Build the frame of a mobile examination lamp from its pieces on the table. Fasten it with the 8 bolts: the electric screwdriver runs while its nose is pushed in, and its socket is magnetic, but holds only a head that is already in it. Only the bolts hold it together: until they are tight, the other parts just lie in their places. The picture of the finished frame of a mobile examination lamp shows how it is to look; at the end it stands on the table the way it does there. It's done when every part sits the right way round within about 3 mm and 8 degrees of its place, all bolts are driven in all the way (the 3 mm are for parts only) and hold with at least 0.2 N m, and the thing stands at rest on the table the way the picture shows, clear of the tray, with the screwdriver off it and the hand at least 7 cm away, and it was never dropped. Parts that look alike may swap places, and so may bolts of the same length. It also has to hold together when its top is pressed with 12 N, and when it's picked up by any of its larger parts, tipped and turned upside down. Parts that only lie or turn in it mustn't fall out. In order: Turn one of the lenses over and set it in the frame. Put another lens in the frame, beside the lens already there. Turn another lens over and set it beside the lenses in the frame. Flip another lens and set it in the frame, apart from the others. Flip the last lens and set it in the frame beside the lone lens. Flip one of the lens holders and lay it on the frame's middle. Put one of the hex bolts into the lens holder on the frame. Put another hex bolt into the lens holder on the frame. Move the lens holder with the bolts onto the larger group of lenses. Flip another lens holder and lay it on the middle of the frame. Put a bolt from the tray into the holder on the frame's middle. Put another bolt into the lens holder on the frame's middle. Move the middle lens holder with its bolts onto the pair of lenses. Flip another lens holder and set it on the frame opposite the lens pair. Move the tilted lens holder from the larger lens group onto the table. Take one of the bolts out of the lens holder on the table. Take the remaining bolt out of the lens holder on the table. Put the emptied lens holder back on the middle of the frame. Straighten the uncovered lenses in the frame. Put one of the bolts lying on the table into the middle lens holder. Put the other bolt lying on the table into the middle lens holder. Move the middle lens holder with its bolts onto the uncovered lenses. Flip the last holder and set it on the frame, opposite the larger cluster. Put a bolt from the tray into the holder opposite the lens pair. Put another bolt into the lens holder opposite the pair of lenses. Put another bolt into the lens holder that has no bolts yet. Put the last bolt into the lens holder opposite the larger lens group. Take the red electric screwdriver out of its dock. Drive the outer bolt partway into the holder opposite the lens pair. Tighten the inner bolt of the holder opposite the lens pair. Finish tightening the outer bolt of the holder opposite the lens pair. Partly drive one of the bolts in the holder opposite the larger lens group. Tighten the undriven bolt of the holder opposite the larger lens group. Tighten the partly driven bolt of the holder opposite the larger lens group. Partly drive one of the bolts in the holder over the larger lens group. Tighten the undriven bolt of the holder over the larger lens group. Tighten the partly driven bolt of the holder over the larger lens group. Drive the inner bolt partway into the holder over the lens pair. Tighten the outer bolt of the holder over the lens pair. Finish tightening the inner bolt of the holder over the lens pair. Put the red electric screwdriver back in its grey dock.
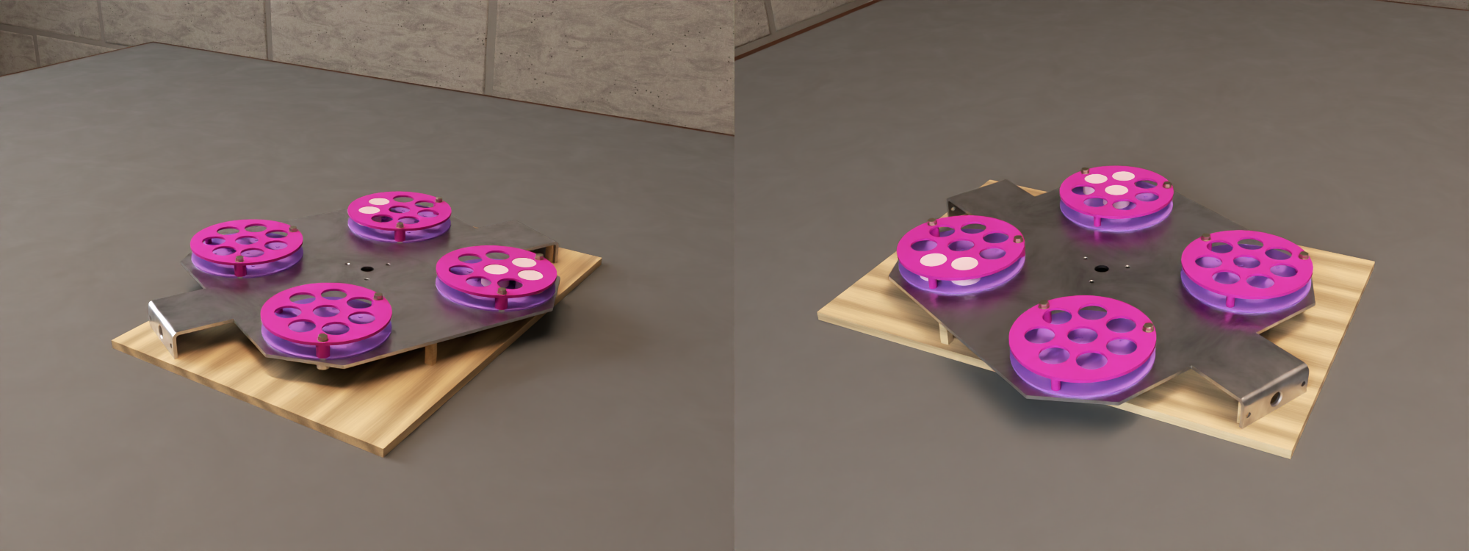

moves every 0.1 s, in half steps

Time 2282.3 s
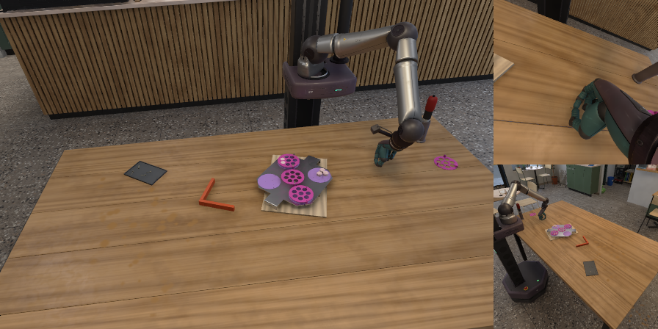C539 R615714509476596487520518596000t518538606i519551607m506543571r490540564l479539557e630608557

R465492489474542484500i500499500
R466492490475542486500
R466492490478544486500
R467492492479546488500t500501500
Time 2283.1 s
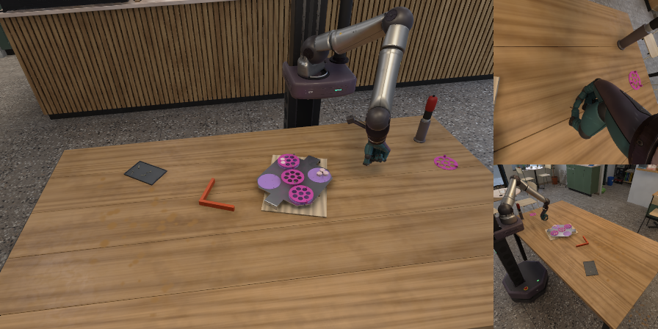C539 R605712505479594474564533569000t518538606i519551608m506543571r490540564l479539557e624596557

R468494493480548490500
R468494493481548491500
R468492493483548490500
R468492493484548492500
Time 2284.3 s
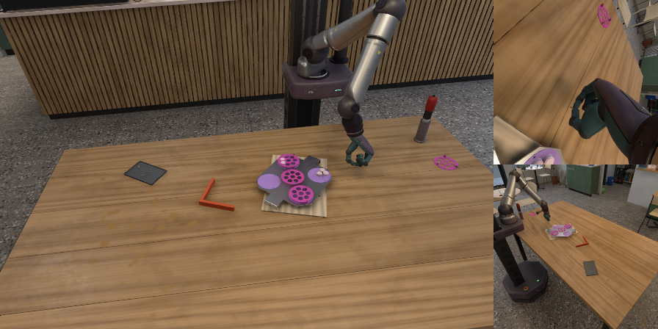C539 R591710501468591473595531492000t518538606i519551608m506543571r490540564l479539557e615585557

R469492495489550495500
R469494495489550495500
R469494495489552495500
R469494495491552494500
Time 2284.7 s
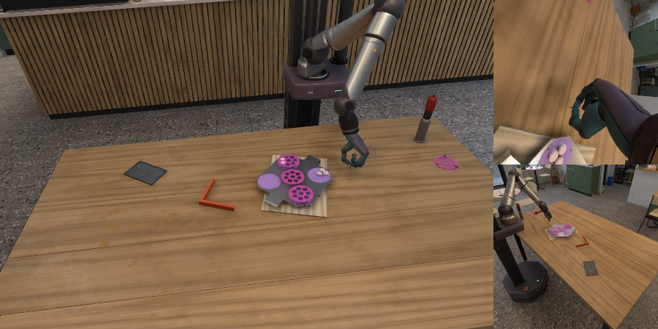C539 R586709500463590477589528464000t518538606i519551608m506543571r490540564l479539557e615584558

R469494495491552494500e507500510
R469494495492550496500
R471494494490550497500
R470492497492550499500
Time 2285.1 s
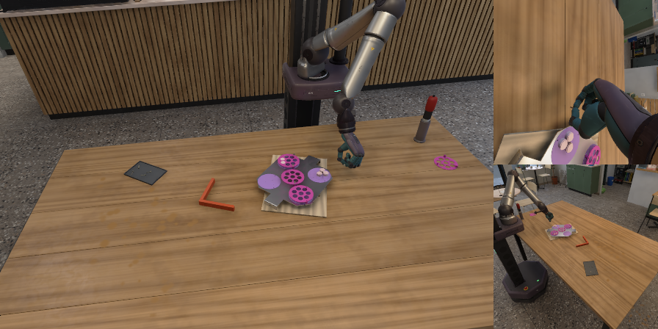C539 R582708499460590484577523440000t518538606i519551608m506543571r490540564l479539557e615584560

R470492497492552499500
R469492498493552497500
R468494496493552497500
R468494496493550497500
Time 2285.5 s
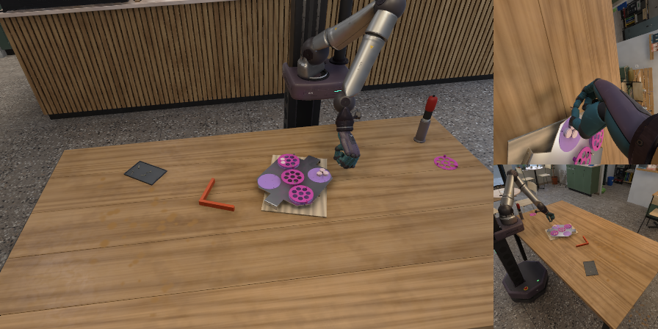C539 R577707499458590492557520420000t518538606i519551608m506543571r490540564l479539557e616583561

R470494497494550499500e508502504
R470494497494550499500
R469494498494552499500
R469494498494552499500
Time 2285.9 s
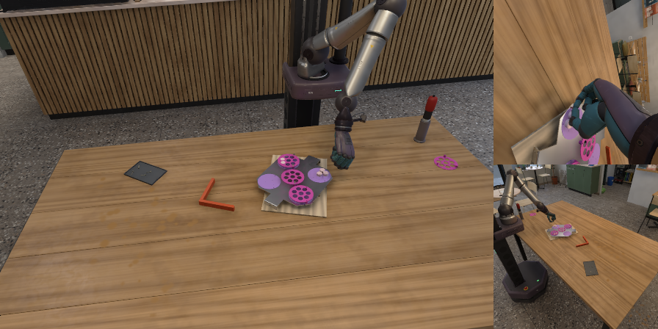C539 R572706498458591502533517407000t518538606i519551608m506543571r490540564l479539557e617583562

R467492499494552499500
R467492499496552501500
R467492499497552502500
R467492499497552502500
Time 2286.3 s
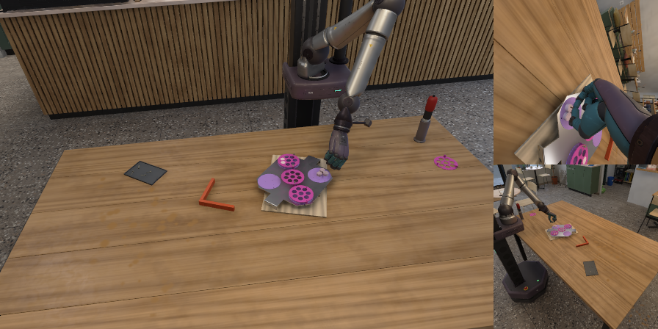C539 R567705498460591511506515401000t518538606i519551608m506543571r490540564l479539557e615582561

R466492500497550502500
R466492500497550502500
R466494500497552502500
R466494500498552504500
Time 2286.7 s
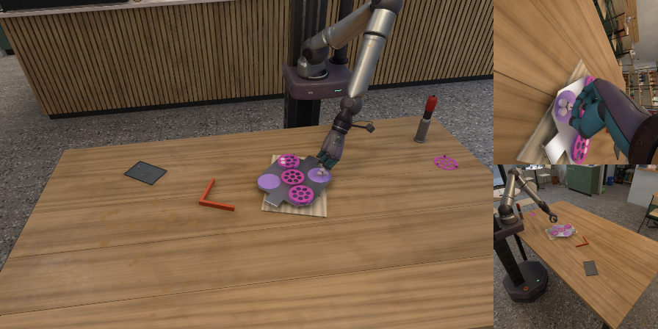C539 R562704498463591521478513403000t518538606i519551608m506543571r490540564l479539557e612581559

R466494500499552506500
R464494501501550504500
R465494503502550506500e480506475
R464492501500550507500
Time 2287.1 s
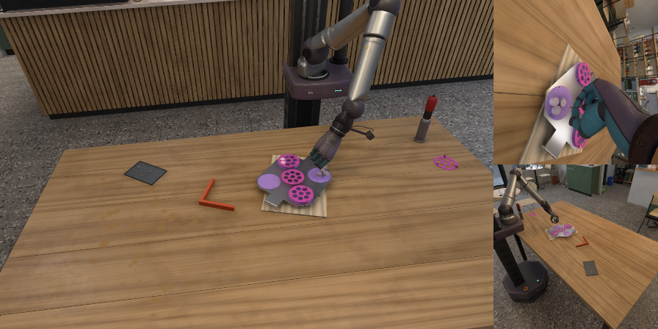C539 R557703499468590530452512413000t518538606i519551608m506543571r490540564l479539557e610582556

R465492503500550507500
R464492504501550509500
R464492504501550509500
R462492505503550510500
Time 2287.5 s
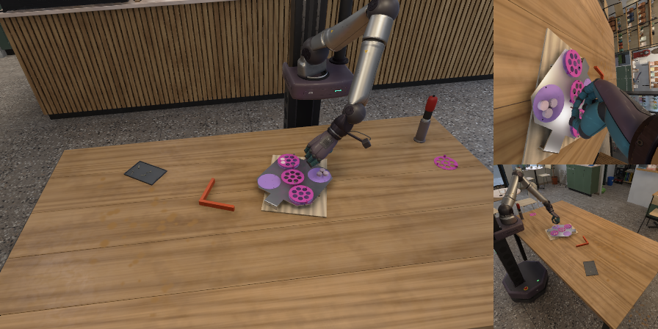C539 R552702499472588538432510427000t518538606i519551608m506543571r490540564l479539557e608584552

R459494505503550510500
R460494507505550511500
R460494507507548513500
R460492507508548514500
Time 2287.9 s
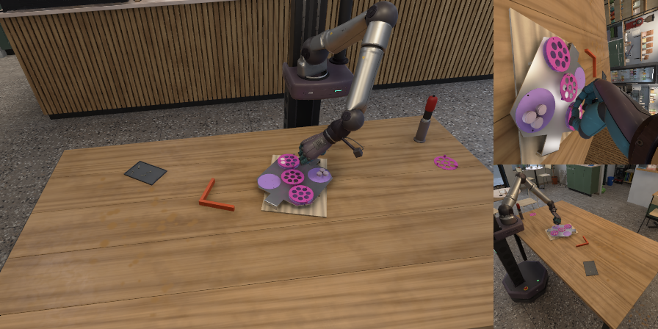C539 R546701501480585548413506451000t518538606i519551608m506543571r490540564l479539557e606588547

R460492507508546514500
R465494506507540513500
R469496505505534511500
R476496505503526508500
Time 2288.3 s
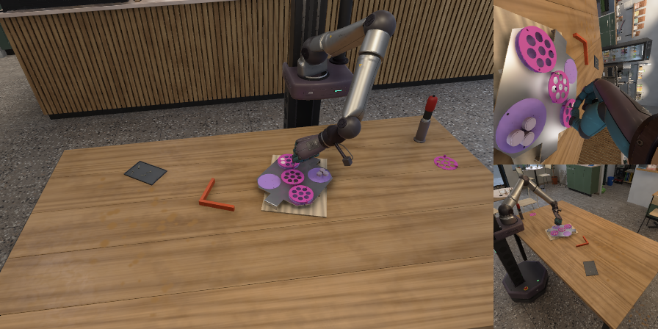C539 R541700502485582555404502471000t518538606i519551608m506543571r490540564l479539557e604594542

R484496505502518506500
hold
hold
hold
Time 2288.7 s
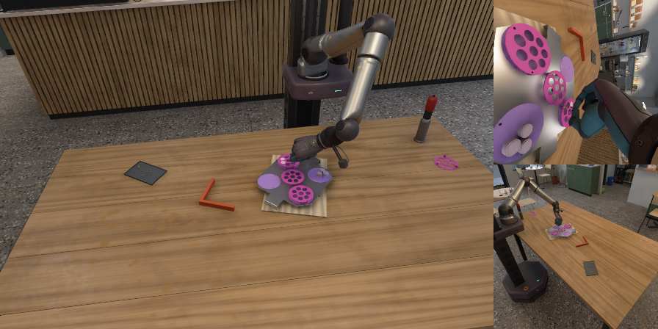C539 R540700502487582556403500477000t518538606i519551608m506543571r490540564l479539557e603596540

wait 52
R498500501502502499500
R497502500506502501500
R499506498514500502500
R501512494524500505500
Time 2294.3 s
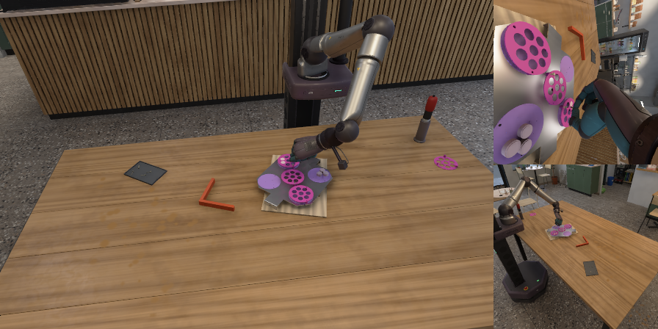C539 R539700502487580558403500478000t518538606i519551608m506543571r490540564l479539557e602597539

R501518492533500508500
R502522489541500509500
R500524490544500510500
R500524490545500512500
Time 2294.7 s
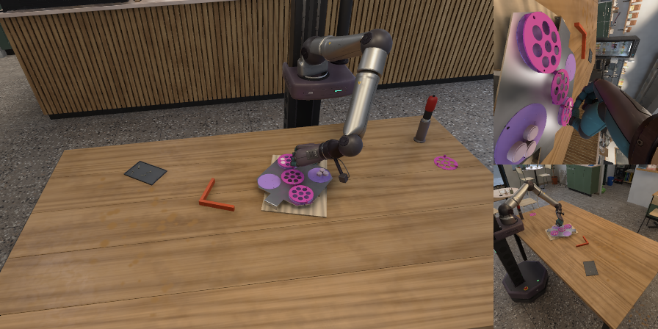C539 R540702501484569571403500477000t518538606i519551608m506543571r490540564l479539557e601608533

R500524490544500510500
R501526492539500509500
R501526494532500507500
R499524498521500505500
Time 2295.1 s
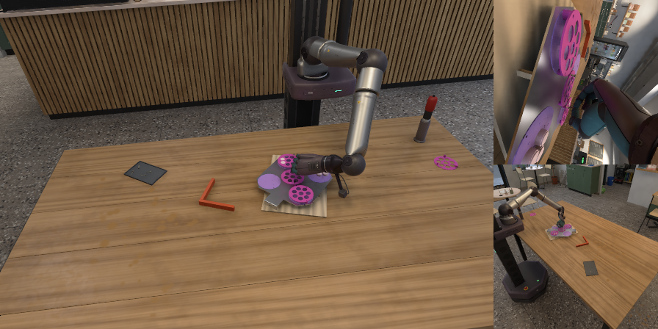C539 R540706500480550584403500477000t518538606i519551608m506543571r490540564l479539557e598621528

R497520500
R498514501
R498508501
hold
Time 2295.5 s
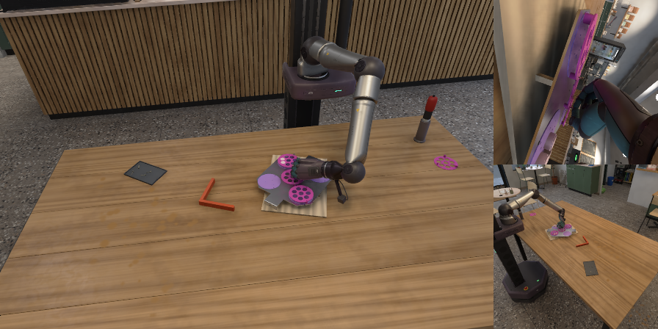C539 R540709500480543588403500477000t518538606i519551608m506543571r490540564l479539557e597626526

hold
R498500501
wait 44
R498500504
hold
hold
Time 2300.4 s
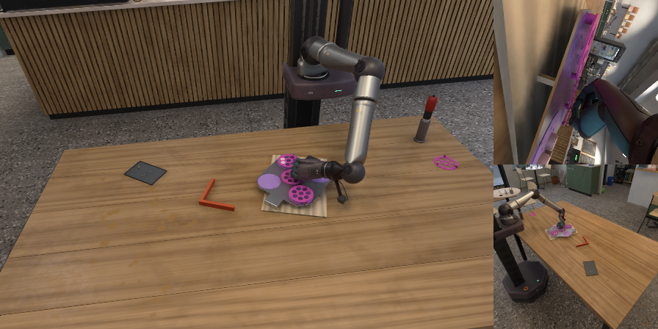C539 R540709500480544588403500477000t518538606i519551608m506543571r490540564l479539557e597626526

R498500501
hold
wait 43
R498504501
R498506501
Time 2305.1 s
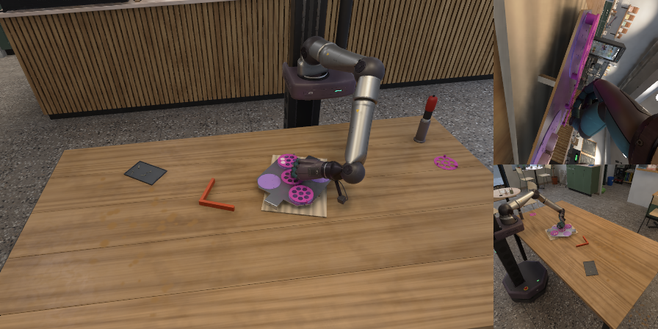C539 R540709500480544588403500477000t518538606i519551608m506543571r490540564l479539557e597626526

hold
hold
hold
R500500503
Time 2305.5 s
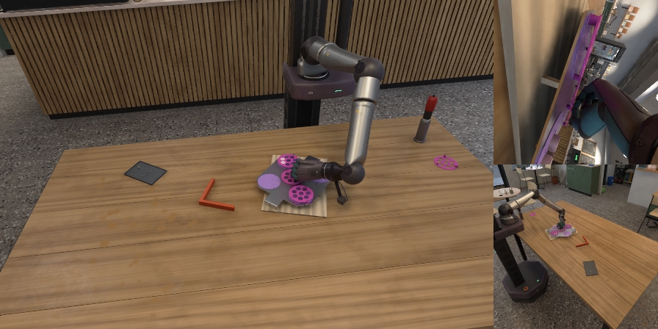C539 R540710500480544588403500477000t518538606i519551608m506543571r490540564l479539557e597627526

hold
hold
R498500501
hold
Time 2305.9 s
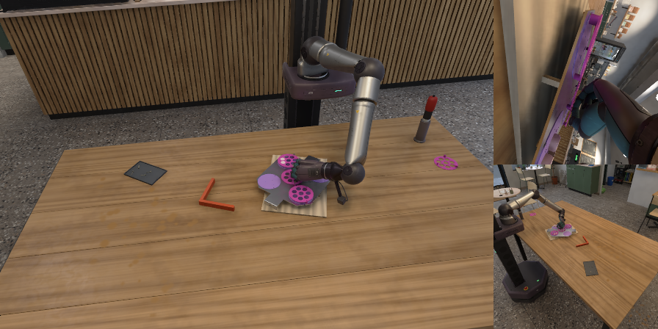C539 R540710500480544588403500477000t518538606i519551608m506543571r490540564l479539557e597627526

hold
hold
hold
hold
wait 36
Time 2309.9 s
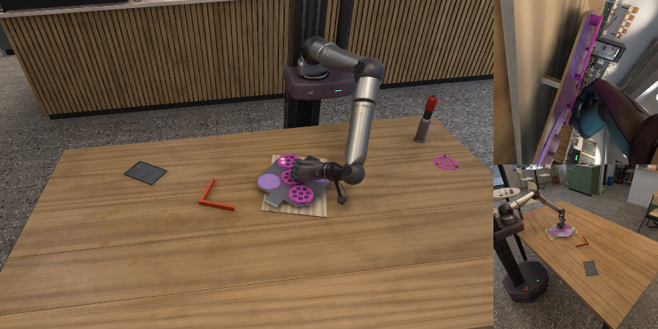C539 R540710500480544588403500477000t518538606i519551608m506543571r490540564l479539557e597627526

Rt500499500i500501500m500501501r500500501l500500501
Rt500497500i500505500m500501502r500500502
Rt500494500i499510500m500500502l500500502
Rt500494500i499510500m500500502
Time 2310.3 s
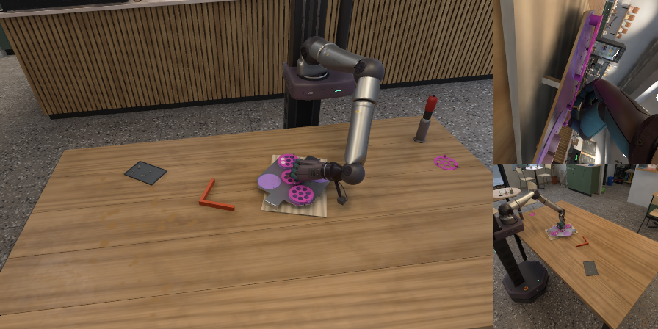C539 R540710500480544588403500477002t518534606i519558608m506543573r490540565l479539559e597627526

Rr500500501
hold
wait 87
R498496501
R498490501
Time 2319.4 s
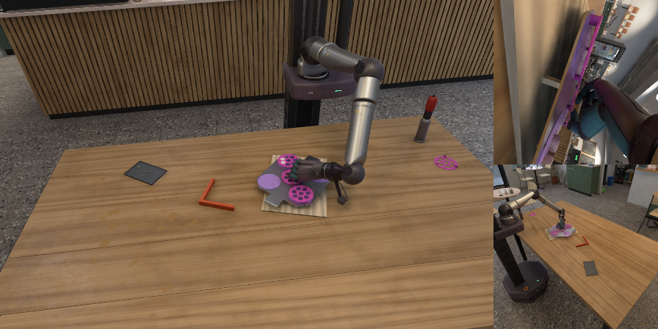C539 R540710500480544588403500477007t518531606i518563608m506544574r490540566l479539560e597627526

R500482500
R500472497
R500468497
R500470497
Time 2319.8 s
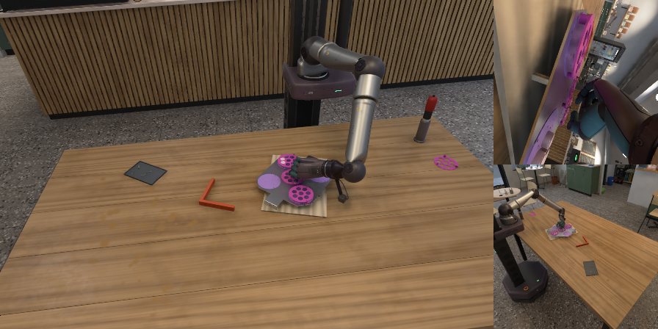C539 R540707499480544588403500477007t518531606i518563608m506544574r490540566l479539560e597625527

R499478498
hold
hold
hold
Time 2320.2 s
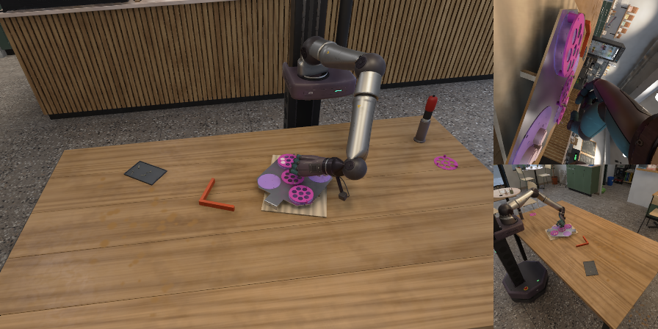C539 R540704499480544588403500477007t518531606i518563608m506544574r490540566l479539560e597623527

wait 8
Rt500498503i499502503m500500502
Rt500490511i498513513m500500513r500499505l501499502
Rt500478517i499528517m498516537r499505531l502496516
Rt499467514i503536511m497548546r497535553l498514541
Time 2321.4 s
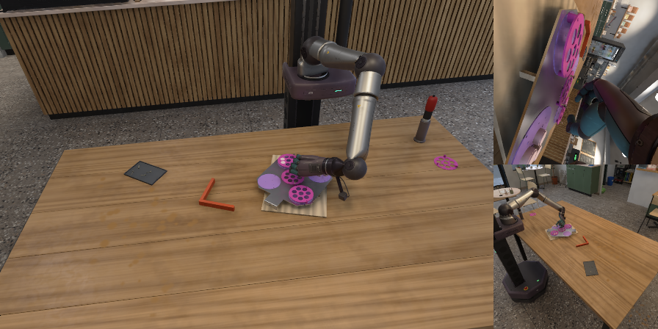C539 R540704499480544588403500477027t518520618i516579622m506545593r492539578l480537565e597623527

Rt500472506i504524503m498558532r493560545l493549544
Rt498480499i504509499m500544511r496554521l490563523
Rt498490498i502504499m501518500r502531502l495542502
Rm501507500r503514498l500519494
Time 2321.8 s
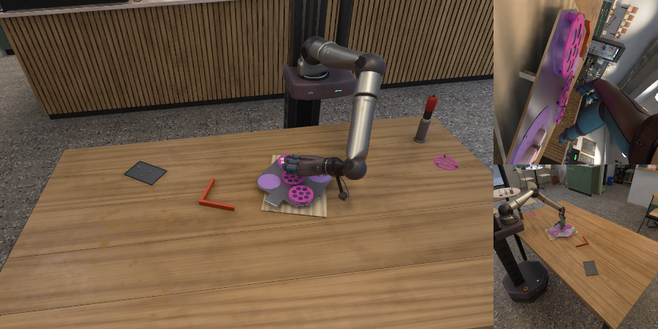C539 R540704499480544588403500477096t516489624i521603625m504604625r485600623l471596607e597623527

Rl501509495
hold
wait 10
R496498501496502501500
R493498500490504503500t500501500m500499500r500499500l499502499
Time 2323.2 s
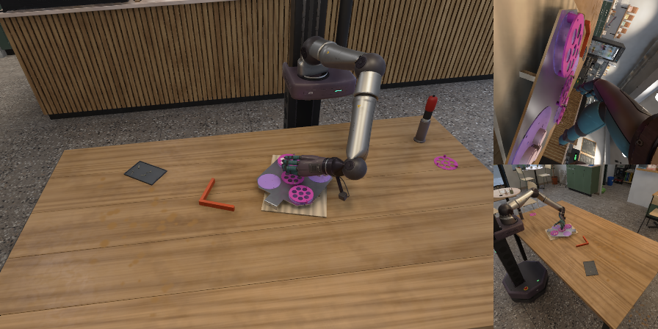C539 R540704499480544588403500478096t515488623i521606624m504607626r488607622l473602604e597623527

R489496498482506503500
R486496498474508504500i500499500m500498499r500499500
R485494496466510505500
R482494496459512505500t500501501i500499501m500499500r500499500l500499500
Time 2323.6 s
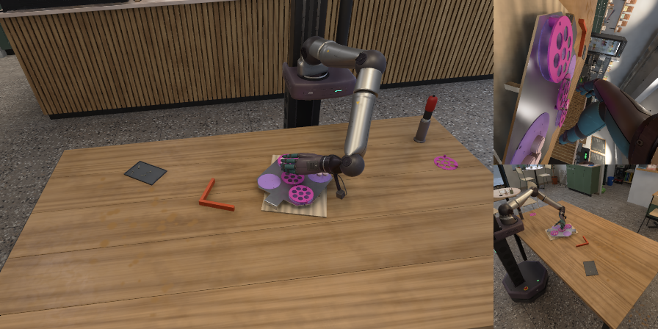C539 R539704498482554583402495482096t515489623i521604624m504605625r488605622l472603603e598620528

R483492493455514506500
R483494493455516506500t500502501i500498501m500499501r500498500
R483494493455516506500r500499500
R484496495454518504500m500498500r500499500
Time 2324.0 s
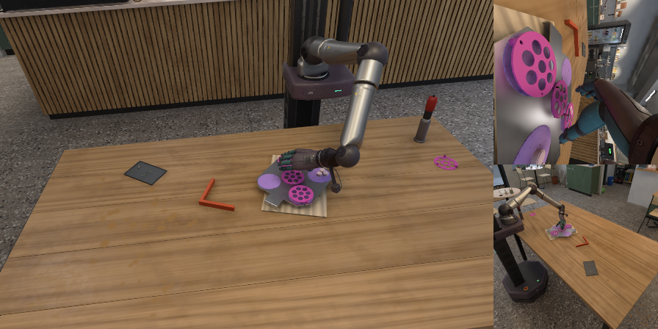C539 R536704496486569571401489490096t515490624i521603625m504604626r488604622l473599605e598614530

R485494493454518504500
R486494495454520504500t500503501m500501500r500499500l499502499
R489494495454520504500t500508502i500497501m499500500r500499500
R489494495455522503500t500511502i500496501m500499500r500499500
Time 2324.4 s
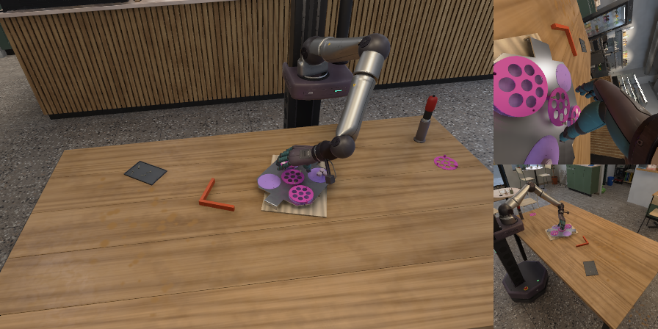C539 R535704495490584553401486503096t516492624i521603625m504603626r488603622l472599605e600608532

R490494497455522503500t500513502i500494501m500497500l500502499
R490494497457524502500i500496501m500497500
R490496497456526500500t499490498i500504499m500499500
R493496497456526500500m500501500
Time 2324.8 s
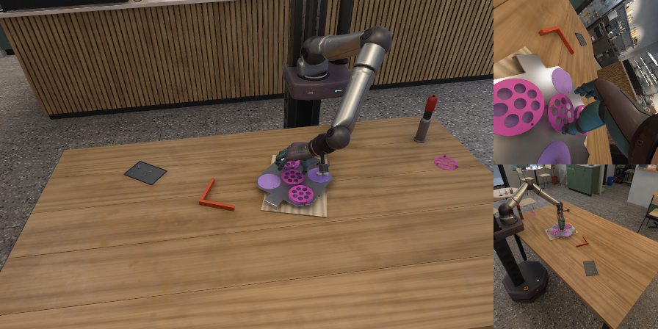C539 R533704493494595532403487519078t516505627i521597627m504600625r488602622l472600605e601603535

R494496499457526499500
R496496498460524499500
R497496500464522499500
R497498500472518498500e498482514
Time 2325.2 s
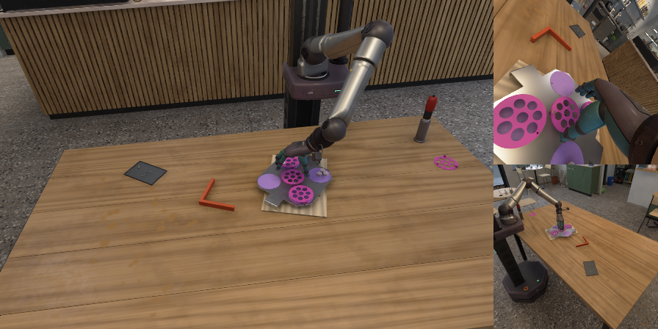C539 R533704492497600508407494536094t515493624i521601626m504601626r488602622l472600604e602599537

R496496501479514498500
R498498501484510499500
hold
R498498501
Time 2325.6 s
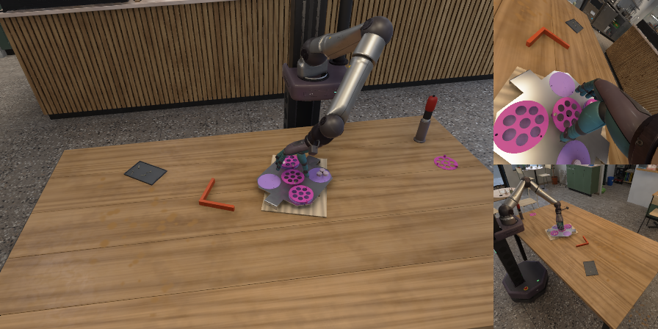C539 R533703491498600498409499542094t515493624i521602626m504601626r488602622l472600604e602597539

R498498501500500500500
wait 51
R498500501
R498504501
R498510501
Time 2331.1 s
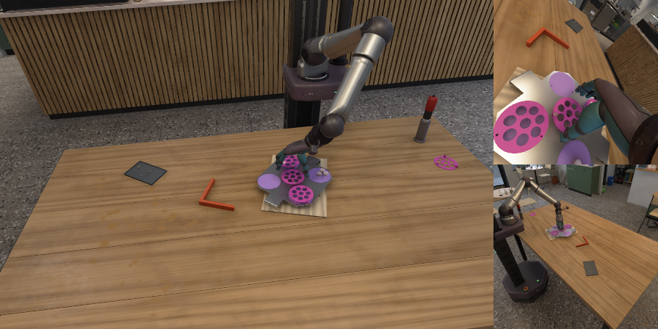C539 R533703491498600498409499542094t515493624i521602626m504601626r488602622l472600604e602597539

R500520503
R500526503
R500530503
R500528503
